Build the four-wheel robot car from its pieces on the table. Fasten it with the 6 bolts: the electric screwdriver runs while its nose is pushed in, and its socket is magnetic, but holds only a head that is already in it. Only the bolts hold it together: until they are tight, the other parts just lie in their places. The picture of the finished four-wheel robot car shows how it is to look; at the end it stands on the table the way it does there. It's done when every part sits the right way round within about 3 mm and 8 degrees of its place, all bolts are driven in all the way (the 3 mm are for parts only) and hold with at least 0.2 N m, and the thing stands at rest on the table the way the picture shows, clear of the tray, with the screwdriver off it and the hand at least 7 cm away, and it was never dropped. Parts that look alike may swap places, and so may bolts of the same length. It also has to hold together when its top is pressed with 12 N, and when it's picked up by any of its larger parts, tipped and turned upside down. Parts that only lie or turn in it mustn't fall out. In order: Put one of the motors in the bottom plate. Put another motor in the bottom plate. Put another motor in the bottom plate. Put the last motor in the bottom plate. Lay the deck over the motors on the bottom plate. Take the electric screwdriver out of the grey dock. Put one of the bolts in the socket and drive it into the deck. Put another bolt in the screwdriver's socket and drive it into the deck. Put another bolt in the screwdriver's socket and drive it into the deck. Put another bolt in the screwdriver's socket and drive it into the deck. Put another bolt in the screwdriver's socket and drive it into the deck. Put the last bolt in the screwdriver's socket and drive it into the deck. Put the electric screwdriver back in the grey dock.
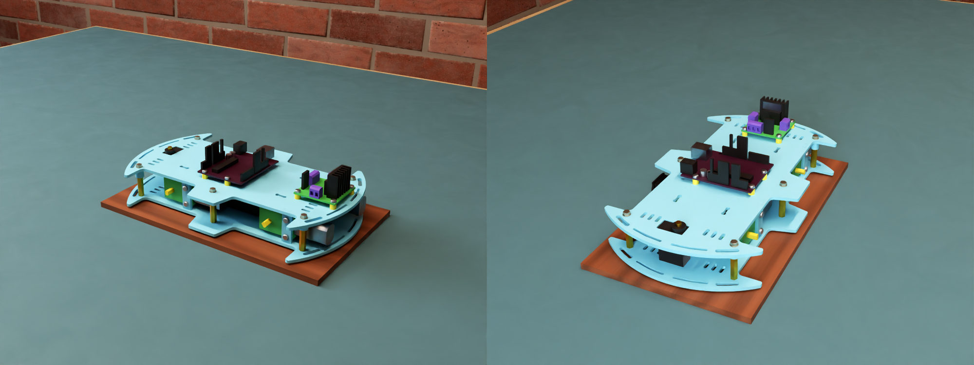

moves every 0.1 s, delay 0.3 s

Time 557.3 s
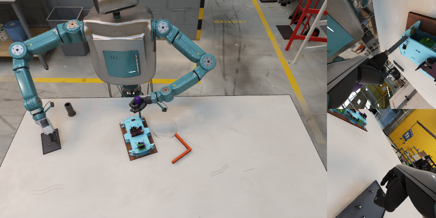C550 R345772425496599487562492422005t517533606i518561608m506544574e308686504 L451743452434517427571485432000t536435602i520465571m505465571e555708509

hold
L501505501
hold
L500504501
hold
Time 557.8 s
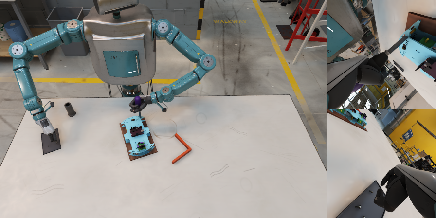C550 R345772425496599487562492422005t517533606i518561608m506544574e308686504 L451743452434517427571485432000t536435602i520465571m505465571e555708509

hold
hold
hold
hold
hold
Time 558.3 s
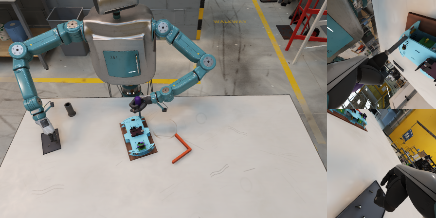C550 R345773425496599487562492422005t517533606i518561608m506544574e308686504 L451743452434517427571485432000t536435602i520465571m505465571e555708509

Le495521515
L501502500500499501500
L502502499500496501500
L501499499499496501500
L501498500499497501500
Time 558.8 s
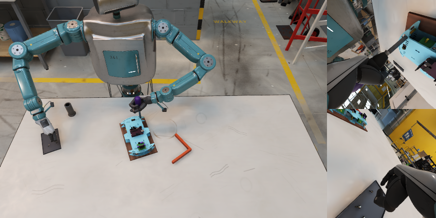C550 R345772425496599487562492422005t517533606i518561608m506544574e308686504 L451743452434517427571484432000t536435602i520465571m505465571e555711511

L501496500
L500492501m501492483
L500489501
R500500500 L500492501
L500496500
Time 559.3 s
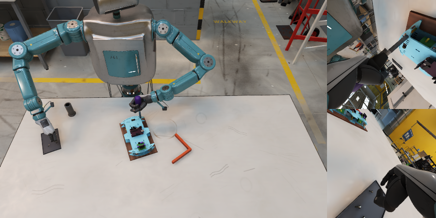C550 R345773425496599487562492422005t517533606i518561608m506544574e308686504 L452742451437516424575485435000t536435602i520465571m505465571e555712513

hold
hold
hold
hold
hold
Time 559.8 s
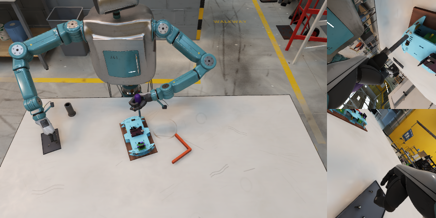C550 R345772425496599487562492422005t517533606i518561608m506544574e308686504 L452739451437515424575485436000t536435602i520465571m506465571e556710513

hold
hold
hold
hold
hold
hold
hold
hold
hold
Lm500492482
hold
hold
hold
hold
hold
hold
hold
hold
hold
hold
hold
hold
hold
Li502489483
hold
hold
hold
hold
Lm501492483
hold
hold
hold
hold
hold
hold
hold
hold
hold
hold
hold
hold
hold
hold
hold
hold
hold
hold
hold
hold
hold
Lm500492483
hold
hold
hold
hold
hold
hold
Li503489484
hold
hold
hold
hold
hold
Li502489484
hold
hold
hold
hold
hold
hold
hold
hold
hold
Lm501493482
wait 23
Lm500492483
hold
hold
hold
hold
hold
hold
Li501489483
hold
hold
hold
hold
Li502489484
hold
hold
hold
Lm501492483
Li503489484
hold
hold
hold
hold
hold
hold
hold
hold
hold
hold
hold
hold
hold
hold
hold
hold
R500501500
R501508500500500501500 Li502489483
R501516499
R501521499500500502500 Lm500493482
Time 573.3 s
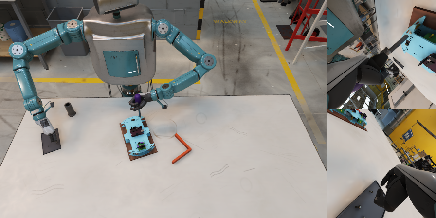C550 R345773425496599487562492422005t517533606i518561608m506544574e308686504 L452739451437515424575485435000t536435602i520465571m506465571e556710513

R500521499
R500516499
R500512500
R500506500
hold
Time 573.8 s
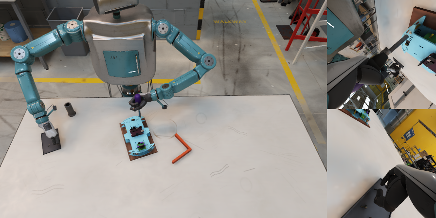C550 R345780425494599487563494422005t517533606i518561608m506544574e311690501 L452739451437515424575485435000t536435602i520465571m505465571e556710513

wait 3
R500501500
R499502499
R499503499 Lm501492482
R500504500
R500504501
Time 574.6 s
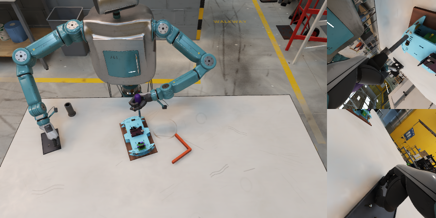C550 R345784425494599487562494422005t517533606i518561608m506544574e312692500 L452739451437515424575485435000t536435602i520465571m505465571e556710513

R500503501i499500500
hold
R500502501t501502500i500498499m500500499
Rt501504499i501496498m500500497 Li502489484
Rt501505498i501495498
Rt501504499m500500497
Ri500497500m500500497
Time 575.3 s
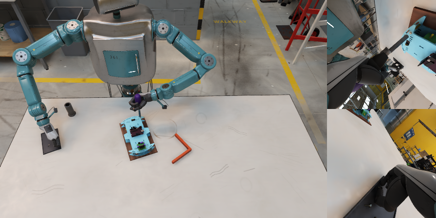C550 R345784424494599487562494422003t517534605i518560607m506544573e312693500 L452739452437515424575485435000t536435602i520465571m506465571e556710513

Rt500502500m500500497
R500501500t500502500i500498500m500500497
R500502500t500503499i500497499m500500497
Rm500500497
Rt500503499m500500497
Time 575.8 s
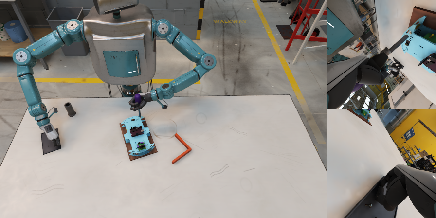C550 R345784424494599487562494422000t518538604i519556606m506544569e312693500 L452739452437515424575485435000t536435602i520465571m506465571e556710513

Rm500500497
Rm500501498
Rt500503499
Rm500501499
hold
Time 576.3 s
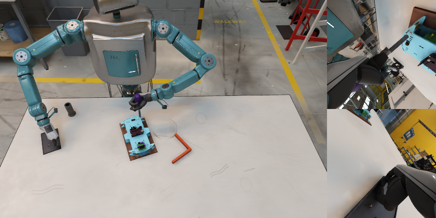C550 R345784424494599487562494422000t518539604i519555606m506544564e312693500 L452739452437515424575485435000t536435602i520465571m506465571e556710513

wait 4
Rt500501500i500499500
Rt500499500i500501500
Rt500498500i500502500
Rt500497500i500503500
Rt500497501
hold
Rt500497501i499502501
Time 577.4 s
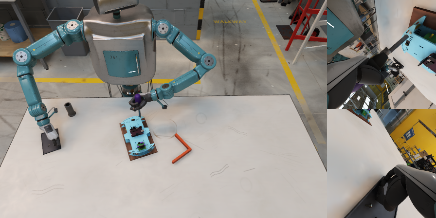C550 R345784424494599487562494422000t518538604i519556605m506545562e312693500 L452739451437515424575485435000t536435602i520465571m506465571e556710513

R499501500
R499499500
R499498501 Lm500492483
R501498501t500498501
R502499501t500499501i500501501m500499505
R502500501t500499501m500498507
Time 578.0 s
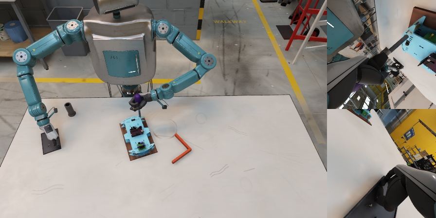C550 R345784425494599487563494422002t518535604i518559606m506545562e312693500 L452739451437515424575485435000t536435602i520465571m506465571e556710513

Rt500499501i500501501m500499508
Rt500499501m500500506
Rm500500505
Rm500500502
Rm500500501
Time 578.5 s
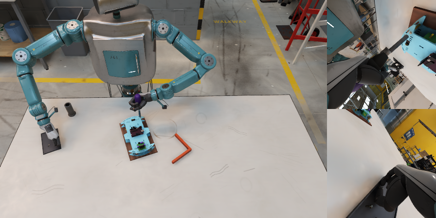C550 R345784425494599487562494422003t518533605i518560607m506543570e312692500 L452739451437515424575485435000t536435602i520465571m505465571e556710513

R500502500
R500503500
R500503500t500499501
Ri500501500
Ri500500501m500500501
Rt500500501i500499500
Rt500503500i500497499m500500499
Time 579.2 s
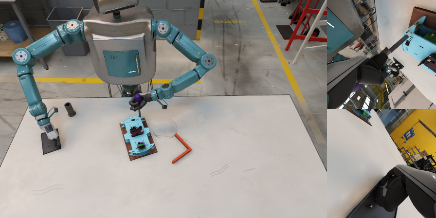C550 R345784425494599487562494422003t518533605i518560607m506543573e312692500 L452739452437515424575485435000t536435602i520465571m505465571e556710513

R501502501t500505498i500495498m500500497
Rt500505498
Rt501504499i501497499m500500497
Rt500503500i500498500m500500497
Ri500498500m500500497
R500500500t500502500i500498500m500500497
Rt500502499i500497499m500500497 Lm501493482
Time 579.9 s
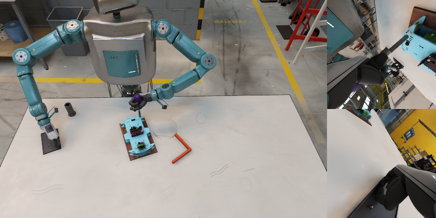C550 R346784425494599487562494422000t518538604i519556606m506543570e312692500 L452739451437515424575485435000t536435602i520465571m505465571e556710513

Rt500503499m500500497
Ri500497499m500500497
Rm500501498
hold
Rt500503499m500501499
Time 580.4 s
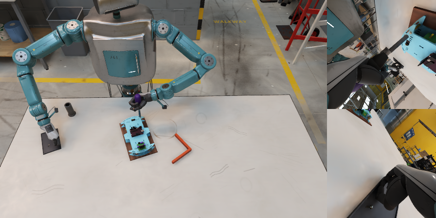C550 R346784425494599487562494422000t518540604i519554606m507543565e312692500 L452739451437515424575485435000t536435602i520465571m506465571e556710513

R500501500m500501499
R500502500i500496499
Ri501496499
hold
hold
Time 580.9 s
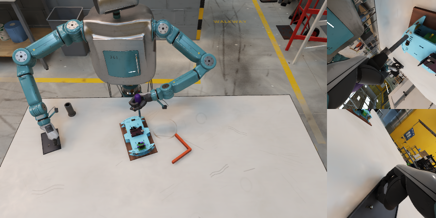C550 R346784425494599487562494422000t518541604i519554606m507545563e312692500 L452739451437515424575485435000t536435602i520465571m506465571e556710513

hold
Ri500498499
Rt500502500i500499500m500500501
Rm500499503
hold
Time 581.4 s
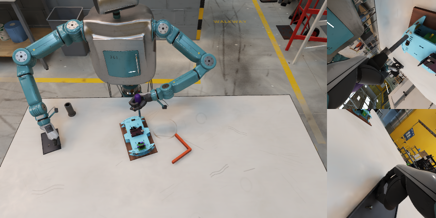C550 R346784425494599487562493422000t518540605i520553607m507545563e312692500 L452739452437515424575485435000t536435602i520465571m506465571e556710513

Rt500502499i500498499
R500501501t500503499
R500500501i500497498m500501499
R500499500t501504498i501496498m500501498
R500498500
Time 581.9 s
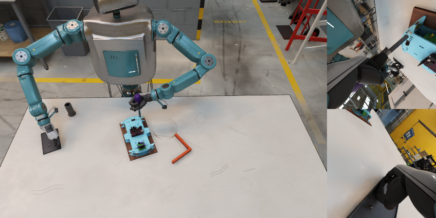C550 R346784425494599487562493422000t518541605i519554607m507544566e312692500 L452739452437515424575485435000t536435602i520465571m506465571e556710513

R500496500
R500495500m500500499
R500492500 Lm500492483
R500489500
R500486500
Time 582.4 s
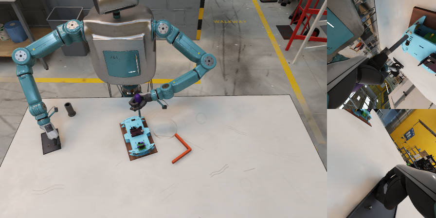C550 R346783425494599487562494422000t518541605i519554607m507545564e312692500 L452739451437515424575485435000t536435602i520465571m506465571e556710513

R500484500
R500484500
R500486500
hold
R500497500
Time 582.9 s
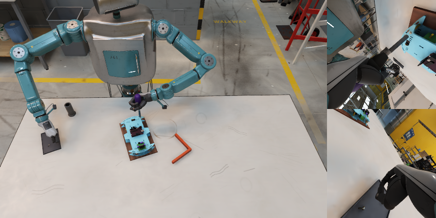C550 R346776425494599487562494422000t518541605i519553607m507545563e310688502 L452739451437515424575485435000t536435602i520465571m505465571e556710513

hold
hold
hold
R503496501498498500500 L495496497m501492483
R509488503495495501500 L487491492500498500500
R513481504492493502500 L479485486501496499500
